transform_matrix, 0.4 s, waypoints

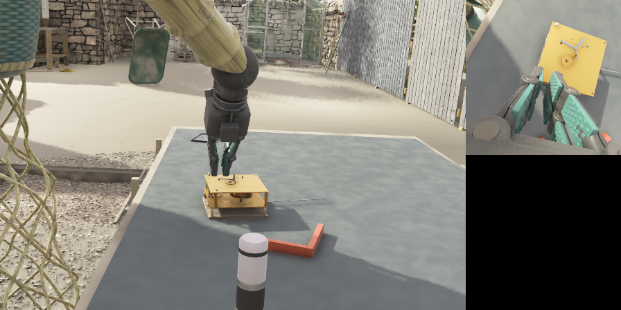R 641 -3 135, -20 39 -90, 90 43 -1, 12. Camera 908 -1000 428, -23 94 -26, 97 25 5
matrix: -0.381 0.903 -0.197 0.641 0.815 0.429 0.390 -0.003 0.437 -0.012 -0.900 0.135; gripper: 0.012

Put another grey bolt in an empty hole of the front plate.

matrix: -0.519 0.814 -0.262 0.632 0.737 0.581 0.345 0.109 0.433 -0.014 -0.901 0.135
